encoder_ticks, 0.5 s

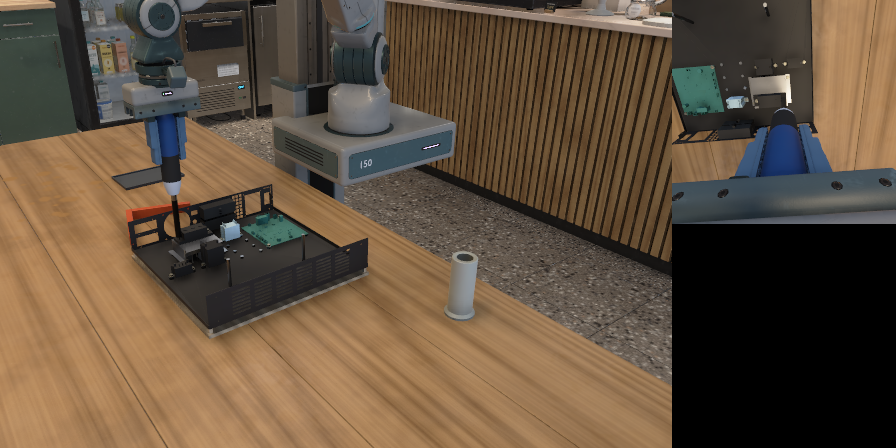R joints 54 34 -29 93 19 58 -90, 202 -520 969, 0 -1 -100, 2 -100 1, 32. Torso joints 501. Base. Camera 1146 -868 1304, -72 54 -43, 59 81 0
2663,2433,1717,3109,2260,2706,1019,32,501,0,0,2048

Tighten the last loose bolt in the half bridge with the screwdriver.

2666,2435,1720,3113,2263,2700,1014,22,500,0,0,2048
